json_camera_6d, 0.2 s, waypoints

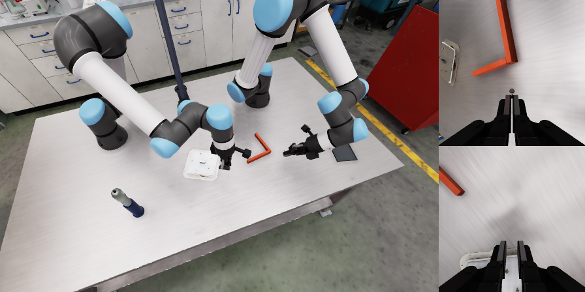R 35 75 821, 12 60 79, -28 78 -56, 14. L 309 32 889, -63 32 71, 78 21 59, 2. Camera 829, -4 -58 -81
{"right": {"position": [0.035, 0.075, 0.821], "rotation": [0.952, 0.150, -0.266, -0.278, 0.783, -0.556], "gripper": 0.014}, "left": {"position": [0.309, 0.032, 0.889], "rotation": [-0.043, -0.925, 0.378, 0.777, 0.206, 0.594], "gripper": 0.002}}

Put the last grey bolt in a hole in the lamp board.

{"right": {"position": [0.035, 0.075, 0.821], "rotation": [0.953, 0.150, -0.265, -0.278, 0.783, -0.556], "gripper": 0.014}, "left": {"position": [0.289, 0.041, 0.884], "rotation": [-0.140, -0.954, 0.267, 0.732, 0.082, 0.676], "gripper": 0.000}}
